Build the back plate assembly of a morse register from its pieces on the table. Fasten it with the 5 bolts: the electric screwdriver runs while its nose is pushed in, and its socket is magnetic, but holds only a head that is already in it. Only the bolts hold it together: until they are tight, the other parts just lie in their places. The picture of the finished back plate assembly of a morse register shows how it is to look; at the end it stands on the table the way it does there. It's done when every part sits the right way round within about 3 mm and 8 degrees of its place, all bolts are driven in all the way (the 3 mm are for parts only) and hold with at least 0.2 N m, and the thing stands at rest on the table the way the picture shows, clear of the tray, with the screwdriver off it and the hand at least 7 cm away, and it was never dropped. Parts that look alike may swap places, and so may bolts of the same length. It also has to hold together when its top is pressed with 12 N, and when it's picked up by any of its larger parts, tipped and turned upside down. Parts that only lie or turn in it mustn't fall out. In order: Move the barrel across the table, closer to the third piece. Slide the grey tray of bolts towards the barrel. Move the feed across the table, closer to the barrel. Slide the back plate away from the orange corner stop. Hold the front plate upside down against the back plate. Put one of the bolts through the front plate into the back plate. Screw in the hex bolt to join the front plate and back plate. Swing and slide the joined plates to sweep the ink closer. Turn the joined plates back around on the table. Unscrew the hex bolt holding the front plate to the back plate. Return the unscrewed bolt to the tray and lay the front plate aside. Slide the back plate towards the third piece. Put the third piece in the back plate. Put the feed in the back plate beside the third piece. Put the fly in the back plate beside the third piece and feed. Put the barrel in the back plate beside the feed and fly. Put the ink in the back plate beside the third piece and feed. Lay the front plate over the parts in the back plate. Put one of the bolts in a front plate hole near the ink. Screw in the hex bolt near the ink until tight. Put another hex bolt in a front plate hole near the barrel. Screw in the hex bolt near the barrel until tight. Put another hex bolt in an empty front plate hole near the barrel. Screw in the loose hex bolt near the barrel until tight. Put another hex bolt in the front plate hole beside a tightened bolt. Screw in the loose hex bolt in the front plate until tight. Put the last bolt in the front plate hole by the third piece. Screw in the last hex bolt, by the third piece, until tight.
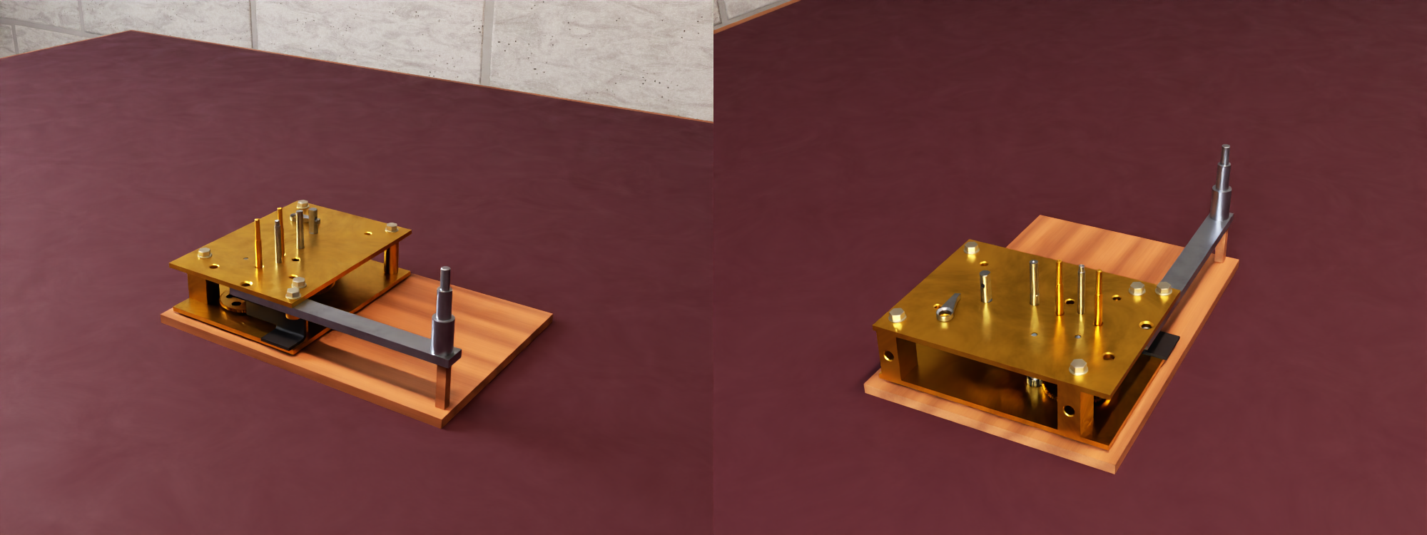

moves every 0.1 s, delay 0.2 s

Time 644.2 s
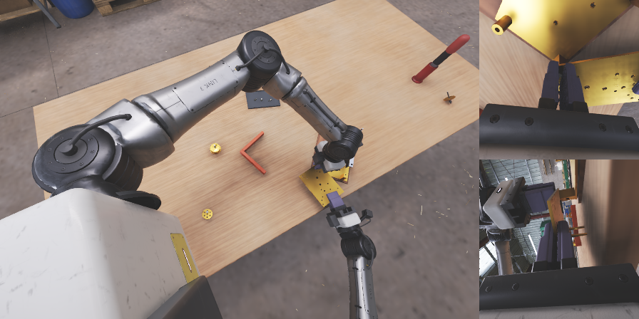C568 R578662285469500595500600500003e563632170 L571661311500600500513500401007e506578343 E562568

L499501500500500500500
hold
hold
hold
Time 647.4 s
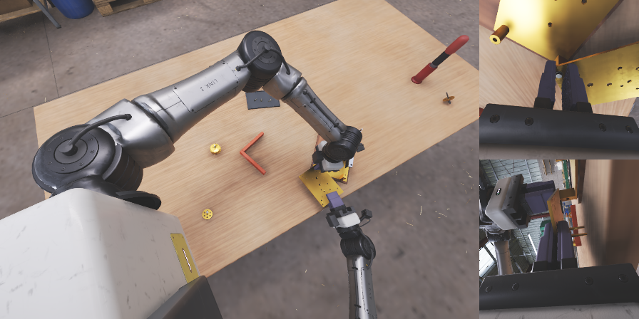C568 R578663285469500595500600500003e563632171 L571661311500600500506500400012e506577342 E562568

L500500500500467500500
L499501500500451500500e499501500
L499500500500446500500
L500500500500446500500
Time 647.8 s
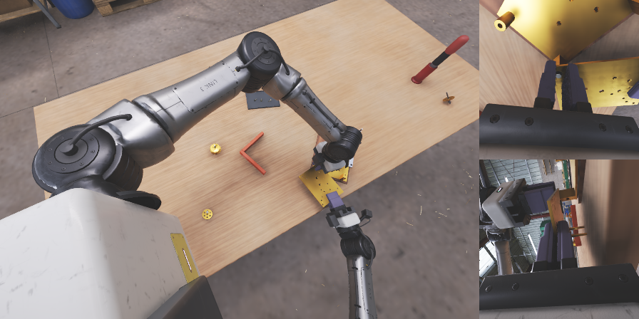C568 R578663285469500595500600500003e563633171 L571661311500600500537500407012e506578343 E562568

L500500501500446500500e500502501
L500500501500445500500
L500499500500446500500
L500499500500446500500e500500500
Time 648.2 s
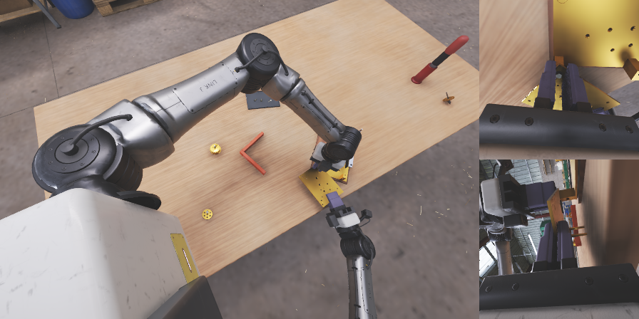C568 R578662285469500595500600500003e563632171 L570661311500600500593500462012e505578343 E562568

L500500500500446500500
L501500500500446500500
L500501500500446500500e499503500
L500500500500445500500
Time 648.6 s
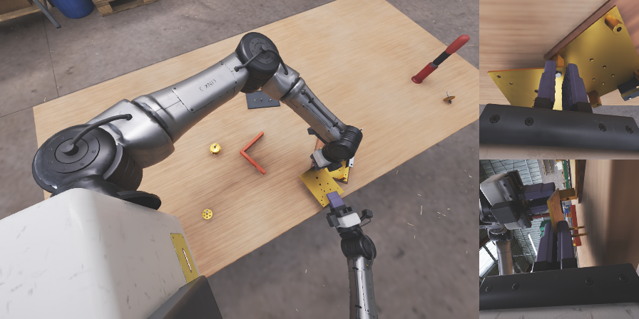C568 R578662285469500595500600500003e563632171 L570661310500600501591499540012e505579343 E562568

L500500500500445500500
L500500500500446500500e499502500
L500500500500446500500
L501500500500446500500e499501500
